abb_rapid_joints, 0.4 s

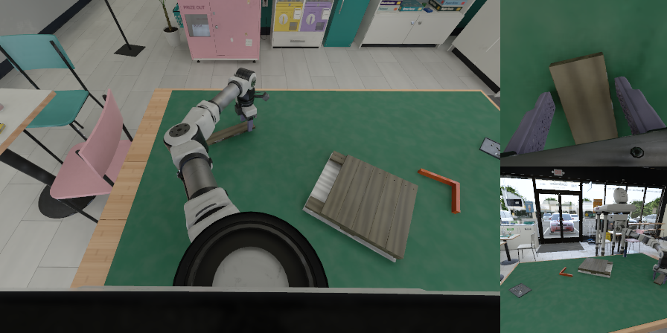R joints -33 75 87 62 104 86 34, 882 22 24, 0 0 -100, -89 -46 0, 63. Torso joints 653. Base. Camera 239 0 670, 53 0 -85, 1 -100 0
MoveAbsJ [-33.5,75.4,87.2,61.8,104.2,85.6,34.4], vmax, fine, tool0;
g_MoveTo 63.1;
Set_torso [652.6];
Set_base [0.0,0.0,0.0];

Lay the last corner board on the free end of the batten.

MoveAbsJ [-33.4,74.3,86.6,61.5,105.4,85.5,34.7], vmax, fine, tool0;
g_MoveTo 66.1;
Set_torso [650.9];
Set_base [0.0,-0.2,0.0];
